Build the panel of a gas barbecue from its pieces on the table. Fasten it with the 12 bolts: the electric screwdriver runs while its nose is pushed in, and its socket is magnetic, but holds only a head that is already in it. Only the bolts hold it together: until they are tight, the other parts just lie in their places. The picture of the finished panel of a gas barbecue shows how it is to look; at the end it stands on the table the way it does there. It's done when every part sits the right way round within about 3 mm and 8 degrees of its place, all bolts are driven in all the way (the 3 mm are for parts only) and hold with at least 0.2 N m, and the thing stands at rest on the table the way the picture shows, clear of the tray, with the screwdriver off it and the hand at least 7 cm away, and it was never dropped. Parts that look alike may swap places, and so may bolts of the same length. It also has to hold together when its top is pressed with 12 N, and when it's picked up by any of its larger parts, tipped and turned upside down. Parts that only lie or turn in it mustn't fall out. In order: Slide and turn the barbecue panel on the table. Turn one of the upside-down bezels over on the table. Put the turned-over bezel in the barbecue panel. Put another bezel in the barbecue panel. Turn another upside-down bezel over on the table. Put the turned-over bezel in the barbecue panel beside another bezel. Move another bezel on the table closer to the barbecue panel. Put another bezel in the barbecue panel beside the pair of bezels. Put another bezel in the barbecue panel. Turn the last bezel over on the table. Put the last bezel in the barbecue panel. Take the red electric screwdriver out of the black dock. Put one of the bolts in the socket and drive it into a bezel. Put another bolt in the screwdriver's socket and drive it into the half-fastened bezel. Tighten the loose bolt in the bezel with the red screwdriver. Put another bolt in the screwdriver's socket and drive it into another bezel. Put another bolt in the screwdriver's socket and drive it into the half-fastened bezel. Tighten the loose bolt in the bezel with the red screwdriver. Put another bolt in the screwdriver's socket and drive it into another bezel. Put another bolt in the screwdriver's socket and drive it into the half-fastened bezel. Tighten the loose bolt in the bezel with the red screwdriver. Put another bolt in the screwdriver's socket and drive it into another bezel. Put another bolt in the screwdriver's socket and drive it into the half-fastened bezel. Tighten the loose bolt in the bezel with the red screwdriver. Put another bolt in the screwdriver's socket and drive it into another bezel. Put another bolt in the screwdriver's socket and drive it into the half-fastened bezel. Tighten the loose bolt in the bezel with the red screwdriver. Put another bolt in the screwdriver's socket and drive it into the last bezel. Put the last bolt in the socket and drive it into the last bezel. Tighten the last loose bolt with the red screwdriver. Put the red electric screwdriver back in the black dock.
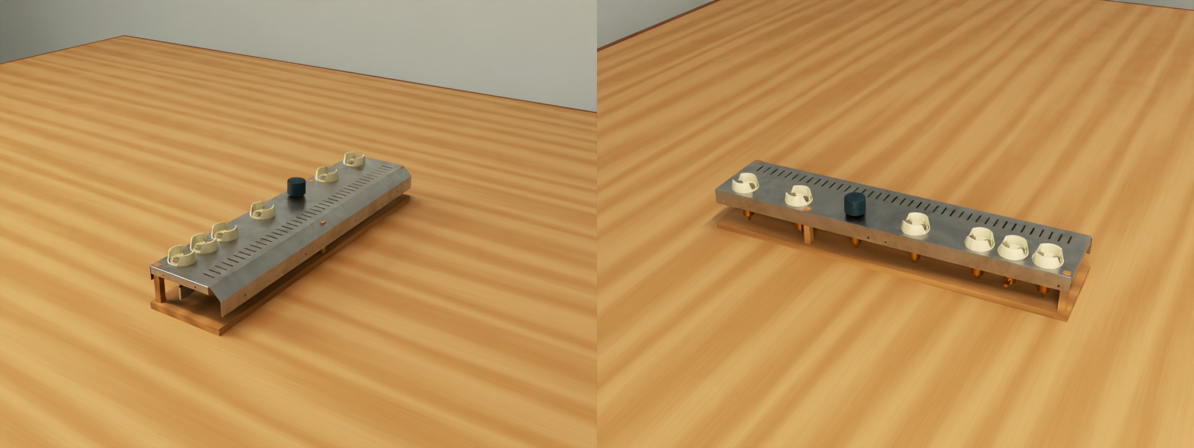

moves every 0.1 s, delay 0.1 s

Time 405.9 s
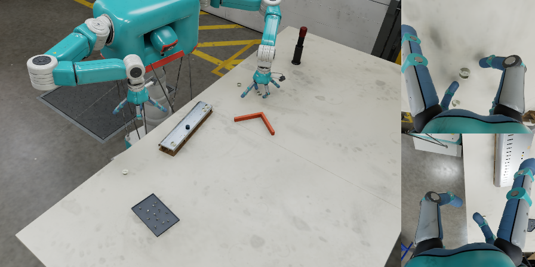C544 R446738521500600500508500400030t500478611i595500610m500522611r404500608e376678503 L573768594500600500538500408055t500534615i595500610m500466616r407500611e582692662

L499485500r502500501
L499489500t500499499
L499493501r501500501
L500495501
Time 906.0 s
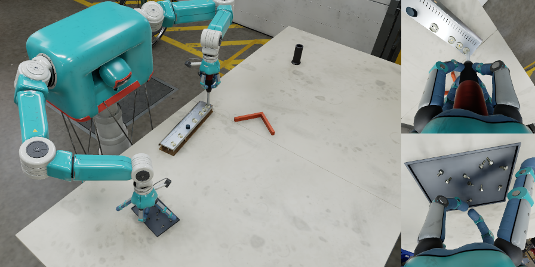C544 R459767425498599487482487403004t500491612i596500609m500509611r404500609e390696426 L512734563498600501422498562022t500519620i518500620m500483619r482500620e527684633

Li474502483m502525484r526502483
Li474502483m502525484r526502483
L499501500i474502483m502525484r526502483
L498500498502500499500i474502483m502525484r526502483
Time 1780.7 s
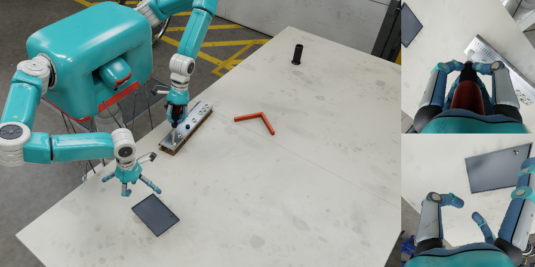C544 R449750439499600500472500404025t500481611i596500608m500519611r404500609e381679422 L481734509485595474421505562022t500519621i518500622m500483621r482500621e510636574

R541522482500523500500e538516512 L505503509492500505500t499479487i469502478m495530478r533502476
R539522484500522500500 L503502506494500503500t499479487i469502478m495530478r533502476e505502509
R535520487499520499500t500499500m500501500 Lt499479487i469502478m495530478r533502476
R529517489499516499500 L499499501499500500500t499479487i469502478m495530478r533502476
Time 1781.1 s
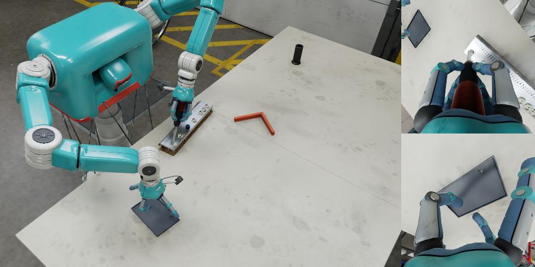C544 R467760431499600501441500420028t500479611i596500608m500521611r404500609e398687427 L483735513478590462421506561022t500519621i518500622m500483621r482500621e515638583

R519513492499511499500 L499498500t499479487i469502478m495530478r533502476
R512507495499506499500 L500496500t499479487i469502478m495531478r533502476
L500492501t499479487i469502478m495530478r533502476
R500499500500501500500 L500488502t499479487i469502478m495530478r533502476
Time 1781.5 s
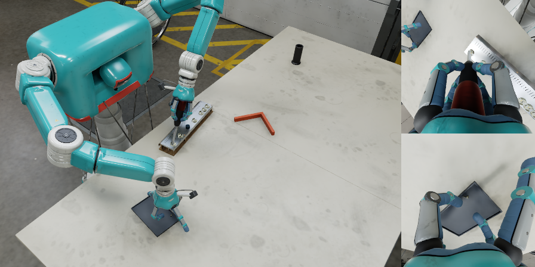C544 R477766427499600500427500432030t500478611i596500608m500522611r404500609e408692433 L483735513477589461421506561022t500519621i518500622m500483621r482500621e515638583

L502483503t499479487i469502478m495530478r533502476
L506479504500500501500t499479487i469502478m495531478r533502476
L513477504498501504500t499479487i469502478m495530478r533502476
L522478505496501507500t499479487i469502478m495530478r533502476
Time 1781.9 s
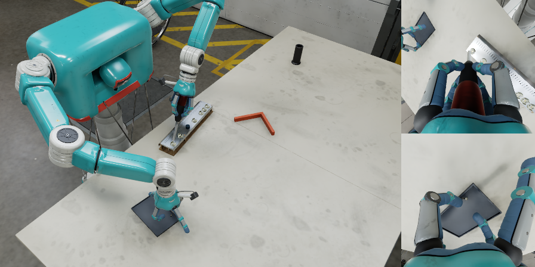C544 R477767427499600500426500432030t500478611i596500608m500522611r404500609e408692434 L485729514477589461421506561022t500519621i518500622m500483621r482500621e517637589

L534480504495501511500t499479487i469502478m495530478r533502476
L542481503493502514500t499479487i469502478m495530478r533502476
L547485503491502516500t499479487i469502478m495530478r533502476
L547489503491502516500t499479487i469502478m495530478r533502476e511538522
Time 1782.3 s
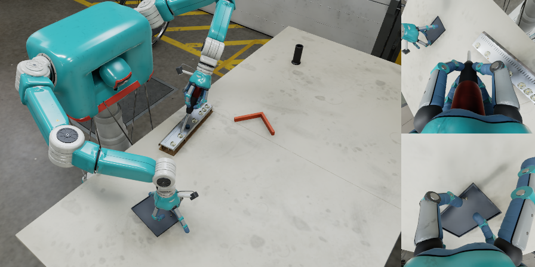C544 R477767427499600500426500432030t500478611i596500608m500522611r404500609e408692434 L498720515463581455422498562022t500519621i518500622m500483621r482500621e526651607

L542491502492502514500t499479487i469502478m495530478r533502476
L535492501493502512500t499479487i469502478m495530478r533502476
L524496501495502509500t499479487i469502478m495530478r533502476
L513498500497501505500t499479487i469502478m495530478r533502476
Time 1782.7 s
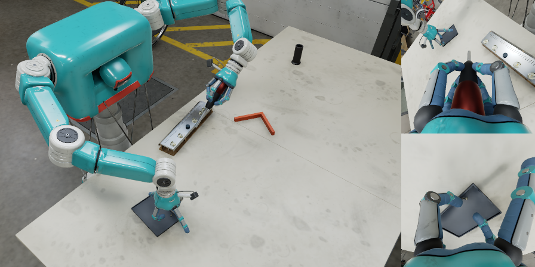C544 R477767427499600500426500432030t500478611i596500608m500522611r404500609e408692434 L517717516445565448425489565022t500519621i518500622m500483621r482500621e530666613

L504498500t499479487i469502478m495530478r533502476
L500498500499500500500t499479487i469502478m495530478r533502476
L499498501t499479487i469502478m495530478r533502476
Lt499479487i469502478m495530478r533502476
